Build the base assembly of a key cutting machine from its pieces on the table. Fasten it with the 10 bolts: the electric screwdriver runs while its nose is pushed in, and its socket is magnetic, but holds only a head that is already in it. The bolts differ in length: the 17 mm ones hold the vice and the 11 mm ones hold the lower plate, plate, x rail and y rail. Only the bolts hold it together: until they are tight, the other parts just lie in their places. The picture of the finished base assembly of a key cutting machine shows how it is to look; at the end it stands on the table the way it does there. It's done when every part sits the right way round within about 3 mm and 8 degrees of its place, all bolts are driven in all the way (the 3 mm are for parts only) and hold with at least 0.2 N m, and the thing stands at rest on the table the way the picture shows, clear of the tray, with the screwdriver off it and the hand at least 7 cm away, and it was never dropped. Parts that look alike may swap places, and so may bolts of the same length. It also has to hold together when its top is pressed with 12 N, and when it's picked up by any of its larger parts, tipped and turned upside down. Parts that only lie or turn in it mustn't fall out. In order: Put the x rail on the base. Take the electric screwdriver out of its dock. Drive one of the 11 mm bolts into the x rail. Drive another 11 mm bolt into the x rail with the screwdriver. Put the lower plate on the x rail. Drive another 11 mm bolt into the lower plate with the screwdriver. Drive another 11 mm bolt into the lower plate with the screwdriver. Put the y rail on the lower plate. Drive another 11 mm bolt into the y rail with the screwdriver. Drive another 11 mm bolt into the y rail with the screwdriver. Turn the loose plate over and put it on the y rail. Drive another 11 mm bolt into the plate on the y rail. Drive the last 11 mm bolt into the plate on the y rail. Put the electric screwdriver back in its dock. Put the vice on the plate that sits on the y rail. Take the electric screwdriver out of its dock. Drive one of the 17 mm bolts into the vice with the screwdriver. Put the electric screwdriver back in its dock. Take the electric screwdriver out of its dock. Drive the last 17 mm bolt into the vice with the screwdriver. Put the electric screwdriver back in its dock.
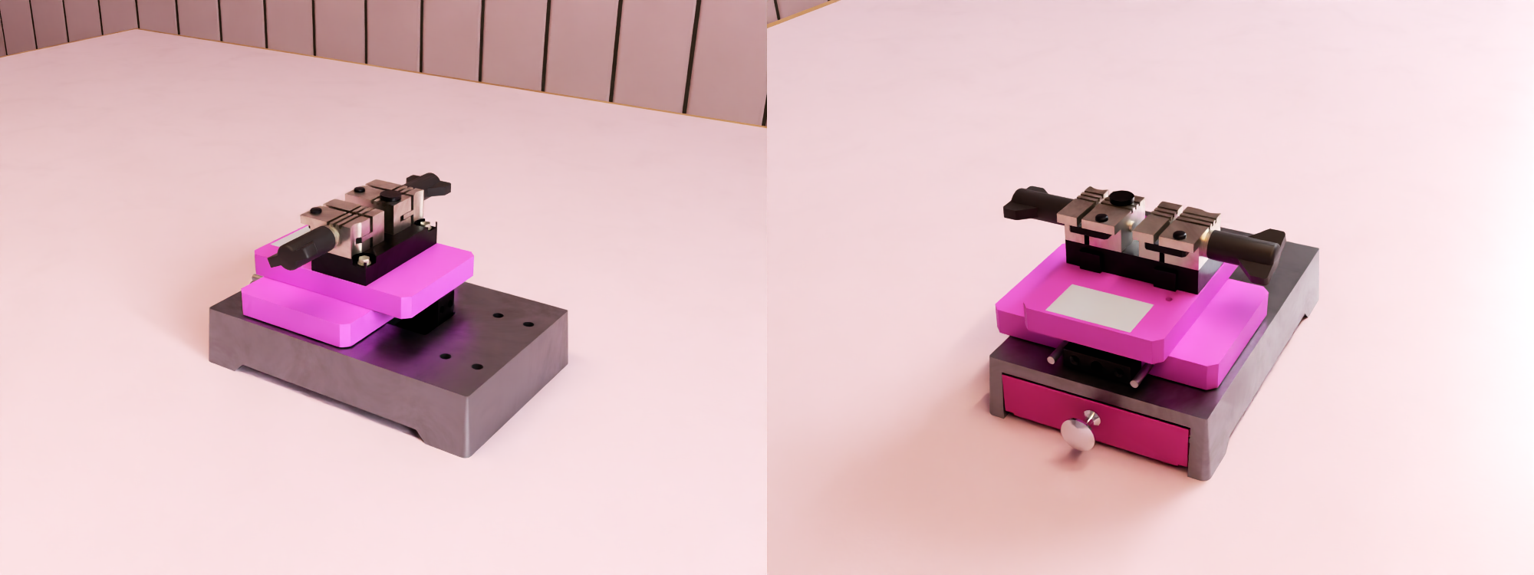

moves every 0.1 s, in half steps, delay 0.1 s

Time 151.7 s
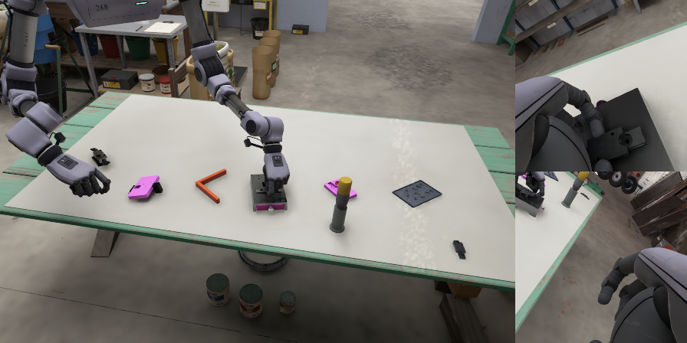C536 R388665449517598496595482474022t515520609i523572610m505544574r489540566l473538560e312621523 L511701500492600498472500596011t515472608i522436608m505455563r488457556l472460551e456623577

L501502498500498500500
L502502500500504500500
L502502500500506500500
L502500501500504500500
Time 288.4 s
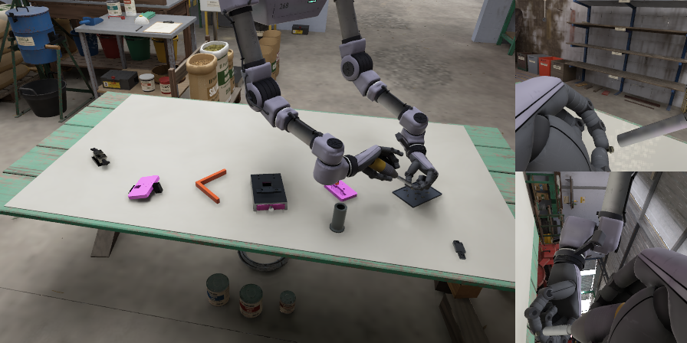C536 R602665485589543486537450578025t515522624i522563625m505560625r489555622l464583610e503622526 L626686487455566440439527575000t516460608i521448609m505456564r488458557l472461552e590620588

R500498500 B482473540
B479470544
B477468548
B476465552
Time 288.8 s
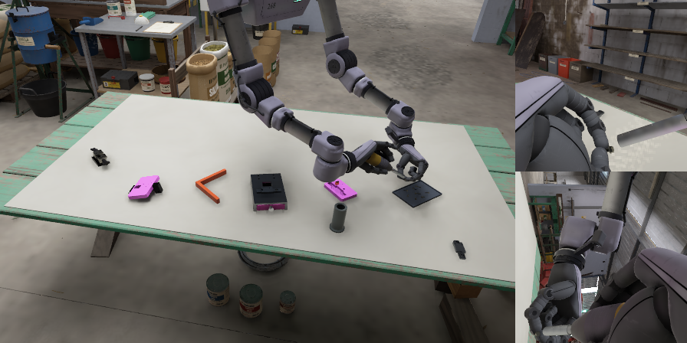C536 R600665494590543497527450582025t515522624i522563625m505560625r489555622l464583610e497623524 L624686499462566435431527568000t516460608i521448609m505456564r488458557l472461552e576620595

B474462556
B473459560
B471457563
B470456565
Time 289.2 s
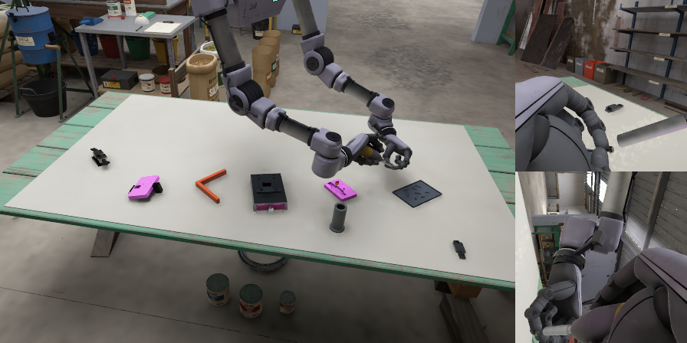C536 R596665507589543512513450585025t515522624i522563625m505560625r489555622l464583610e489622519 L618686516473566430421527555000t516460608i521448609m505456564r488458557l472461552e555620602

B469453569
B468451572
B467449574
B466448576
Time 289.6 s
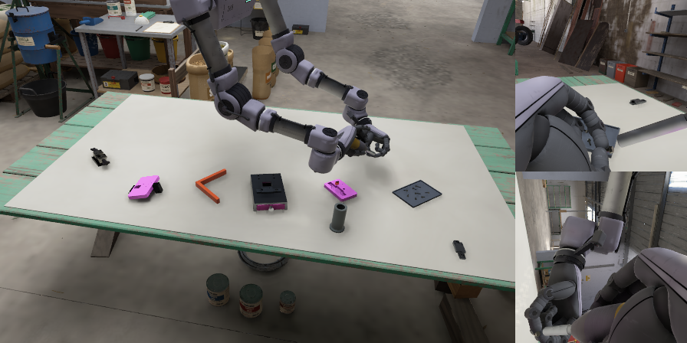C536 R587665522585543530495450586025t515522624i522563625m505560625r489555622l464583610e480623511 L607686535489566426411527537000t516460608i521448609m505456564r488458557l472461552e527620607

B464445580
B464445580
B464444581
B463442585
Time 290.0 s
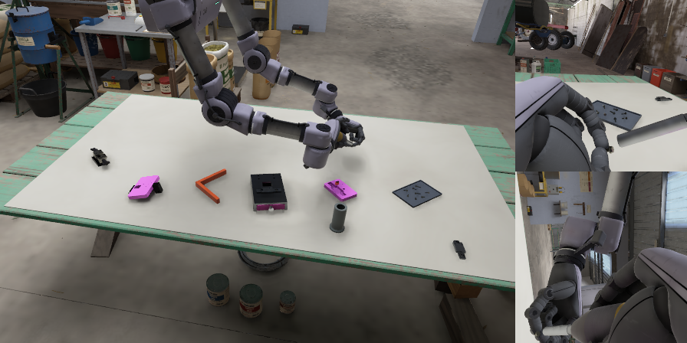C536 R573666536575544549475450583025t515522624i522563625m505560625r489555622l464583610e472623501 L589686553506566425405526516000t516460608i521448609m505456564r488458557l472461552e495620604

B462441586
B462441585
B462441586
B462441587
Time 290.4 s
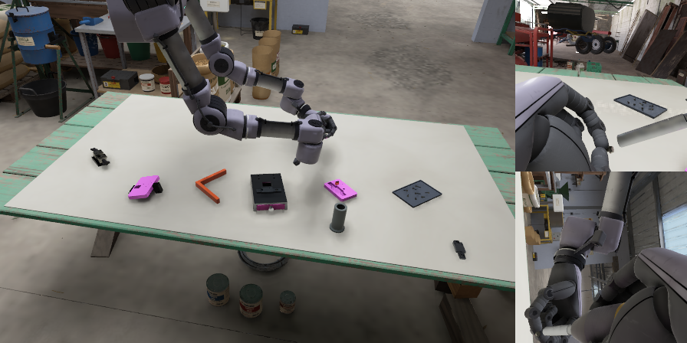C536 R554666548560544567455450574025t515522624i522563625m505560625r489555622l464583610e466623487 L566686568525566429404526491000t516460608i521448609m505456564r488458557l472461552e462620593

B462440588
B462441585
B463441584
B462440587
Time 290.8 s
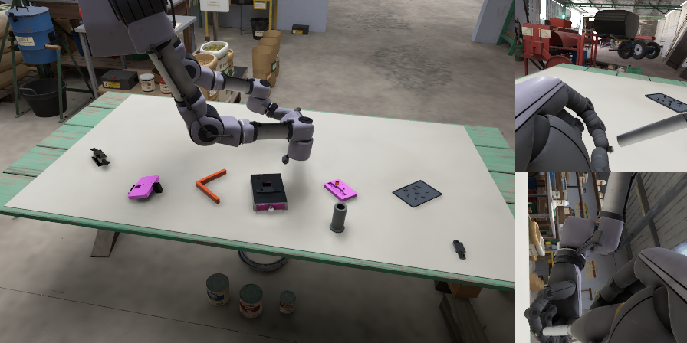C536 R534666554541544580437450560025t515522624i522563625m505560625r489555622l464583610e464623473 L540686577543566438410526466000t516460608i521448609m505456564r488458557l472461552e433620574

B463442585
B463443583
B464445581
B464445580
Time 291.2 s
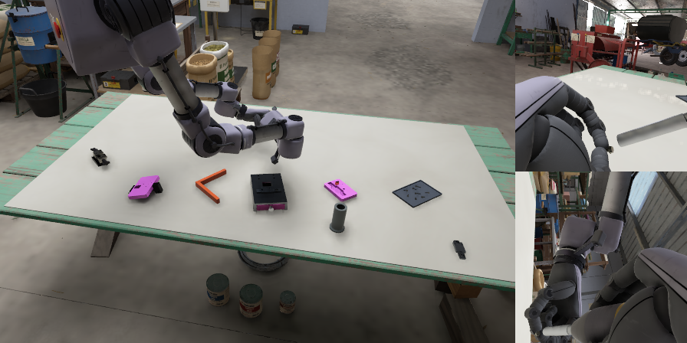C536 R513666554519544588424450541025t515522624i522563625m505560625r489555622l464583610e466623458 L513686578557566451421526444000t516459608i521448609m505456564r488458557l472461552e410620548

L501502498 B466448576
B467449575
B468451572
B468452569
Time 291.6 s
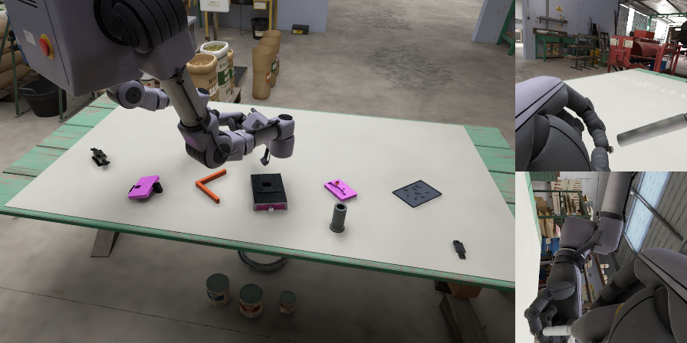C536 R494665550498544590417450522025t515522624i522563625m505560625r489555622l464583610e471623446 L488686573567566466437526427000t516459608i521448609m505456564r488458557l472461552e396620520

B469454567
B471457564
B473460560
B474462557
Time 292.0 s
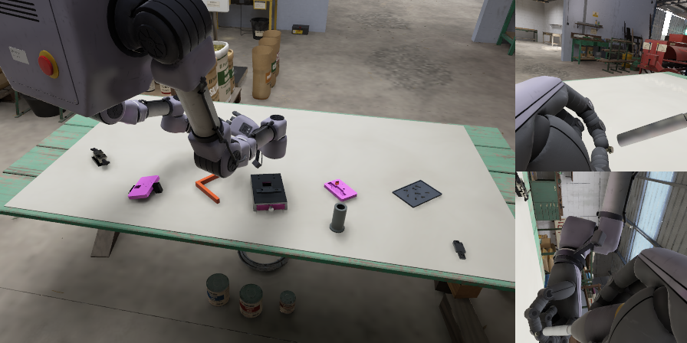C536 R479666543480544588414450505025t515522624i522563625m505560625r489555622l464583610e478623436 L469686564572566480453526416000t516459608i521449609m505456564r488458557l472461552e388620494

B475464553
B477467548
B480470544
B482474540
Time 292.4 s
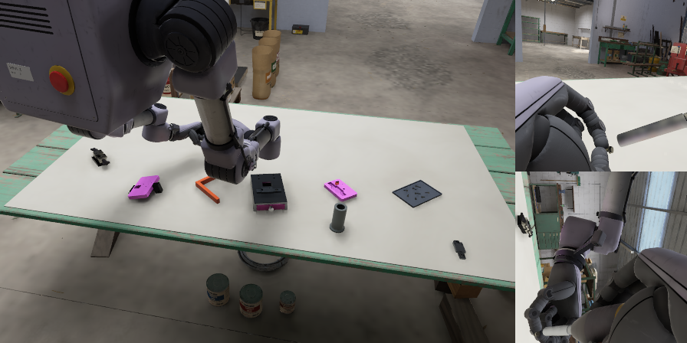C536 R468666535466544583414450491025t515522624i522563625m505560625r489555622l464583610e484623430 L455686555575566492467526410000t516459608i521449609m505456564r488458557l472461552e387620472

B483477536
B485480530
B488483525
B490486521
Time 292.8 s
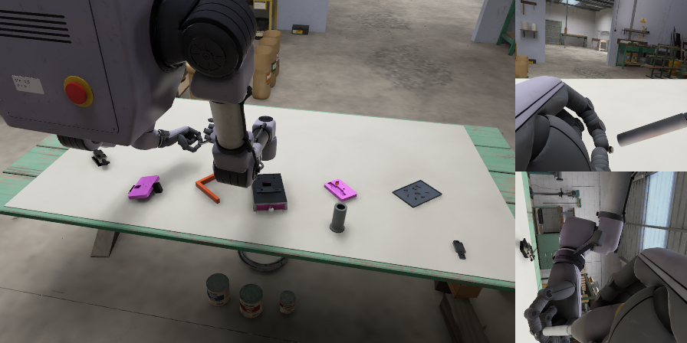C536 R461665529457544579415450482025t515522624i522563625m505560625r489555622l464583610e489623426 L446686547575566500477527406000t516459608i521449609m505456564r488458557l472461552e387620458

B492489516
B494492512
B497496507
hold
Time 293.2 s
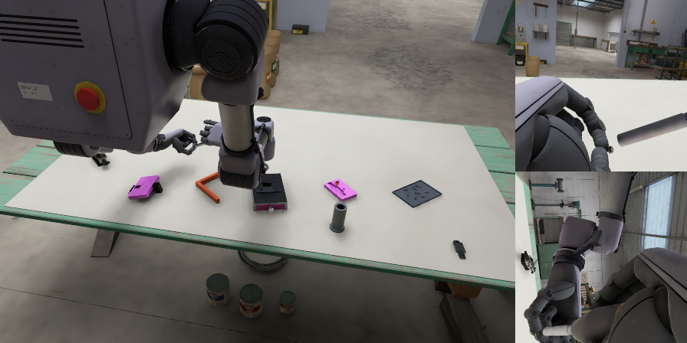C536 R459665526453544577417450478025t515522624i522563625m505560625r489555622l464583610e491623424 L442686543575566504482527405000t516459608i521449609m505456564r488458557l472461552e389620451

hold
hold
hold
hold
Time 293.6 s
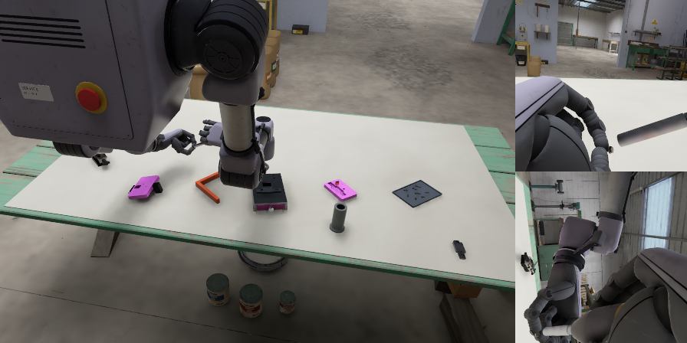C536 R458665526453543577417450477025t515522624i522563625m505560625r489555622l464583610e491623424 L442686543575566504482527405000t516459608i521449609m505456564r488458557l472461552e388620451

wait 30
Li500503498
hold
hold
hold
hold
hold
hold
hold
hold
hold
hold
hold
hold
hold
hold
hold
hold
hold
hold
hold
hold
Lt501497499
hold
hold
hold
hold
hold
hold
hold
hold
hold
hold
L500498500496498499500
L500496500489496498500
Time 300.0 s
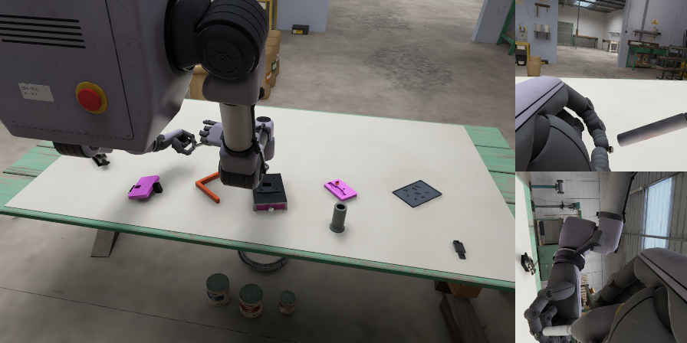C536 R458665526453543577417450477025t515522624i522563625m505560625r489555622l464583610e491623424 L442686543575566504482526405000t516459608i521448609m505456564r488458557l472461552e389620451

L500494498483494498500
L500492498481494498500
L501492498485496497500
L501494498489496498500
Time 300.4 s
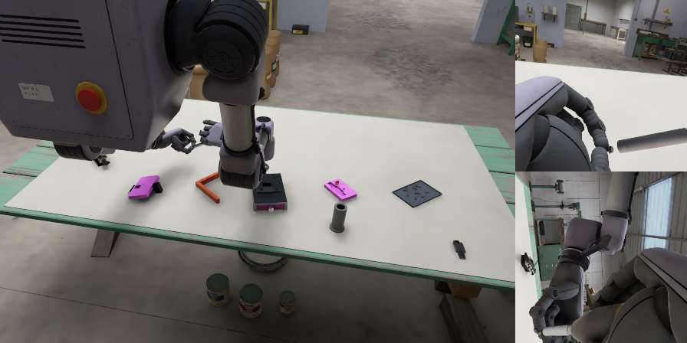C536 R458665526453544577417450477025t515522624i522563625m505560625r489555622l464583610e491623424 L442685543576565499486515402000t516459608i521448609m505456564r488458557l472461552e390621449

L501496498494498499500
L503496497
hold
Rm500490495
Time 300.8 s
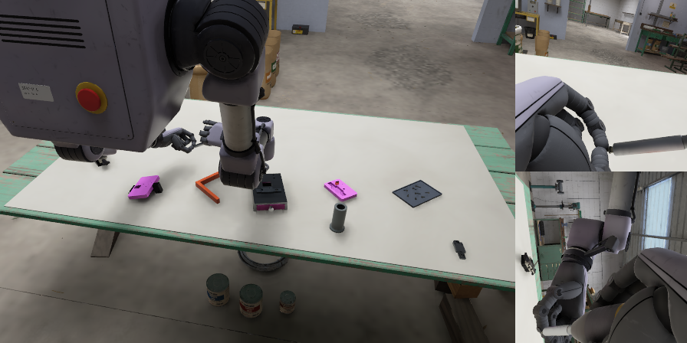C536 R458665526453543577417450477025t515522624i522563625m505560625r489555622l464583610e491623424 L442684542576564498488511401000t516459608i521448609m505456564r488458557l472461552e391621447

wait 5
Li500502499m500500501r500500501
L500498500t501498499
Ll500500501
L501498498m500500501r500501501
hold
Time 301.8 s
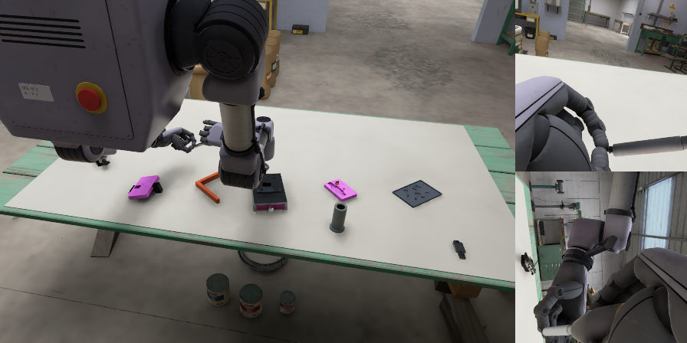C536 R458665526453543577417450477025t515522624i522563625m505560625r489555622l464583610e491623424 L442683542576564498488511401000t516459608i521448609m505456565r488458558l472461553e391622447

Lm500501502
Lr500500501
L502500500l500501501
hold
L502500501
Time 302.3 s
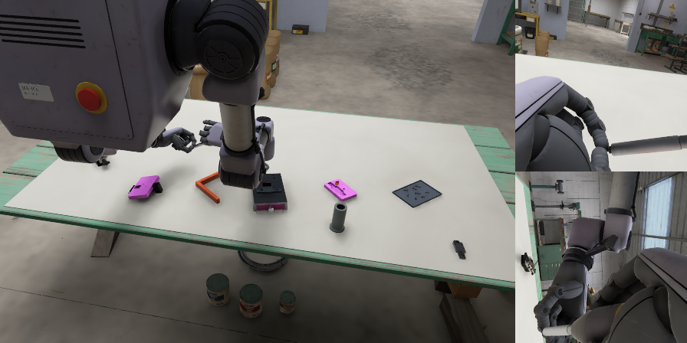C536 R458665526453543577417450477025t515522624i522563625m505560625r489555622l464583610e491623424 L443683542576564498488511401000t516459608i521448609m505456567r488459559l473461553e391622446

hold
Rt505540484 L500498502
L500496502
L498498500
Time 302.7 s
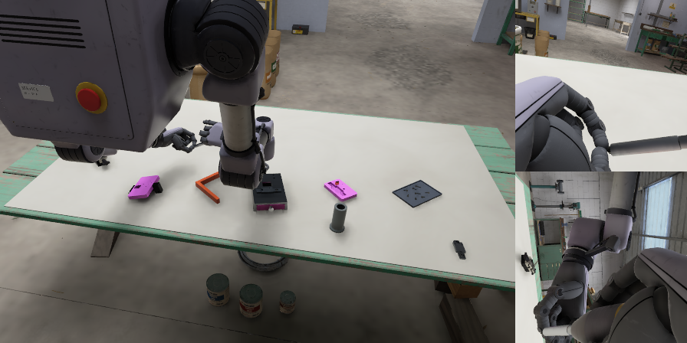C536 R459665526453544577417450477025t515522624i522563625m505560625r489555622l464583610e491623424 L443683542576564498488511401000t516459608i521448609m505457567r488459559l473462554e391622447

L498498499
hold
L499500496
hold
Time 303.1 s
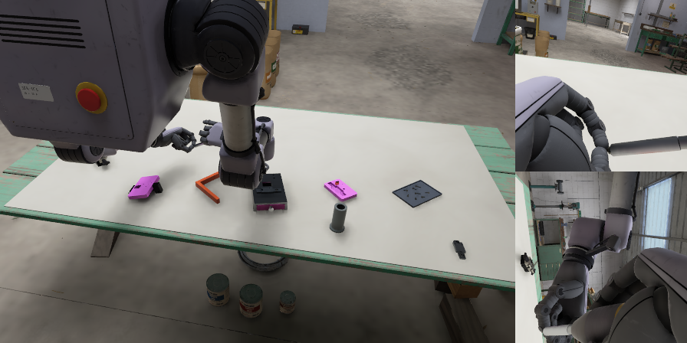C536 R458665526453543577417450477024t515522624i522563625m505560625r489555622l464583610e491623424 L442683542576564498488511401000t516459608i521448609m505457567r488459559l473462554e391622446

L501504498
L504504499
L505502503
L503500505
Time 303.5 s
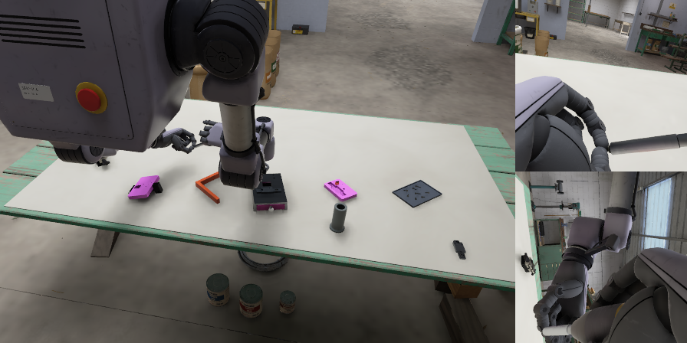C536 R459665526453544577417450477024t515522624i522563625m505560625r489555622l464583610e491623424 L443684541576564498488511401000t516459608i521448609m505457567r488459559l473462554e391622446

L501498506
L499496502
hold
L500498498
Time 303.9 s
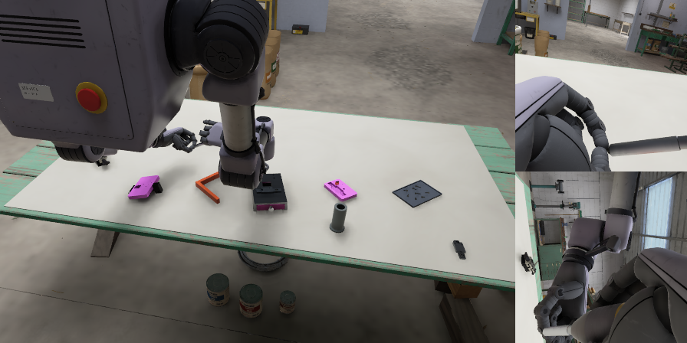C536 R459665526453544577417450477024t515522624i522563625m505560625r489555622l464583610e491623424 L443683542576564498488511401000t516459608i521448609m505457567r488459559l473462554e391622447

hold
L502498500
hold
L502500500
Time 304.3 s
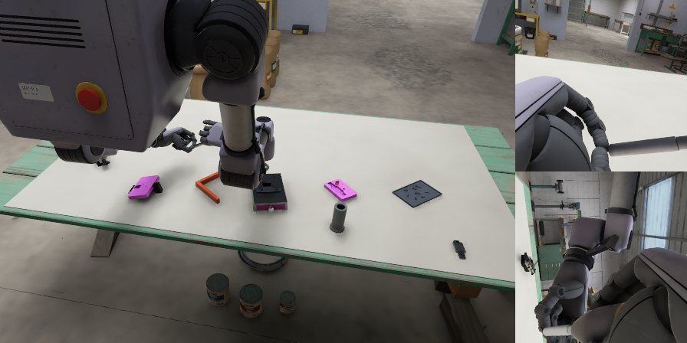C536 R458665526453543577417450477024t515522624i522563625m505560625r489555622l464583610e491623424 L443683542576564498488511401000t516459608i521448609m505457567r488459559l473462554e391622446

L501500498
L500500500
Rm500490496
L499502502
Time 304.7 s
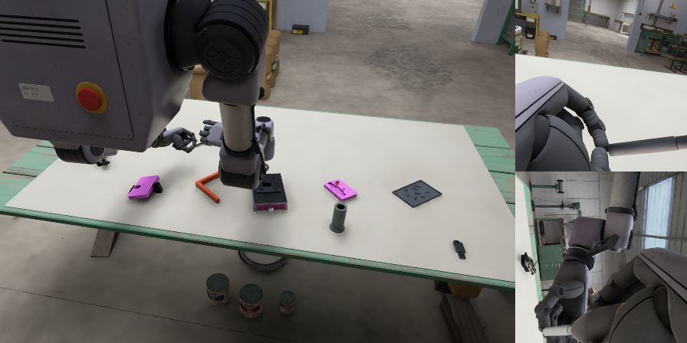C536 R459665526453544577417450477024t515522624i522563625m505560625r489555622l464583610e491623424 L443683541576564498488511401000t516459608i521448609m505457567r488459559l473462554e391622446

L497502503
L496502501
hold
hold
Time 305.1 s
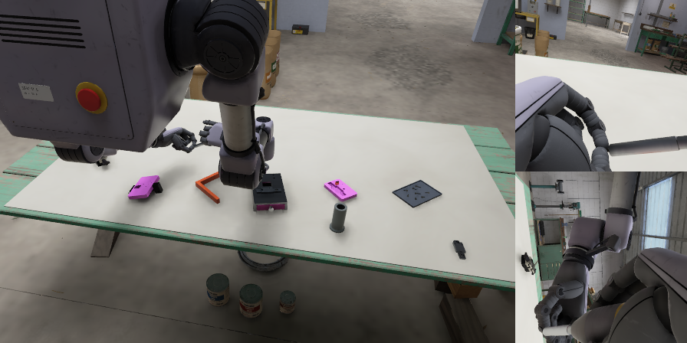C536 R458665526453544577417450477024t515522624i522563625m505560625r489555622l464583610e491623424 L443683542577564498488511401000t516460608i521448609m505457567r488459559l473462554e391622446

hold
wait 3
Lt500498499
hold
Rm500490495
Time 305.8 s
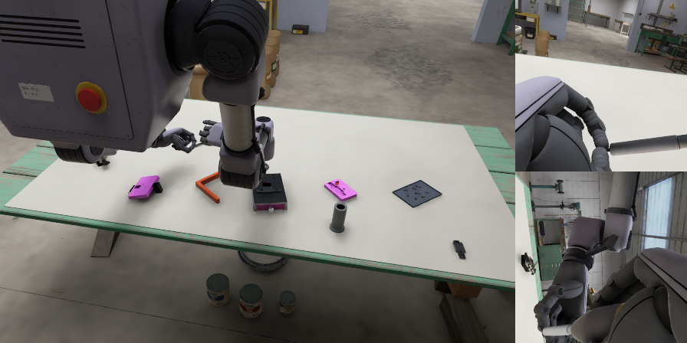C536 R458665526453544577417450477024t515522624i522563625m505560625r489555622l464583610e491622424 L443683542576564498488511401000t516460608i521448609m505457567r488459559l473462554e391622446

hold
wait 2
Li500501499
hold
hold
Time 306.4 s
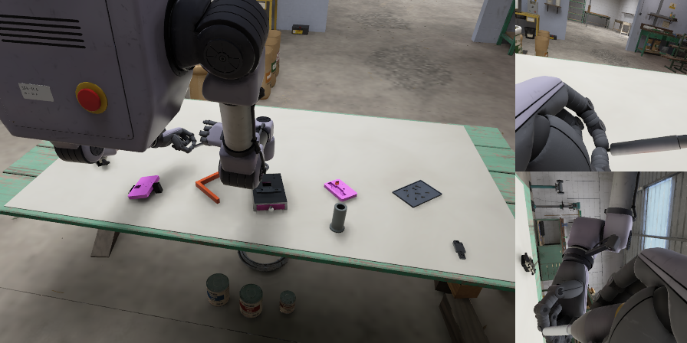C536 R458665526453544577417450477024t515522624i522563625m505560625r489555622l464583610e491622424 L443683542576564498488511401000t516460608i521448609m505457567r488459559l473462554e391622446

hold
hold
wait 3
L500500502
hold
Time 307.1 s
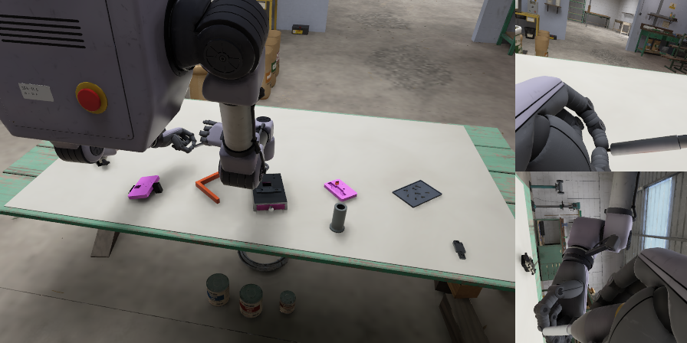C536 R458665526453544577417450477024t515522624i522563625m505560625r489555622l464583610e491623424 L443683542576564498488511401000t516459608i521448609m505457567r488459559l473462554e391622446

hold
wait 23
Li500501500
hold
hold
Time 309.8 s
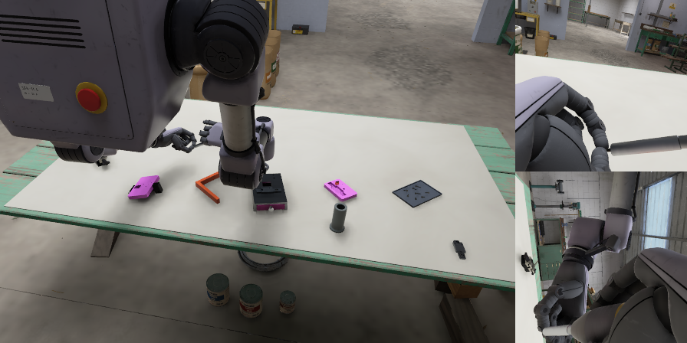C536 R458665526453544577417450477024t515522624i522563625m505560625r489555622l464583610e491623424 L443683542576564498488511401000t516459608i521448609m505457567r488459559l473462554e391622446

hold
Lt501497499
hold
hold
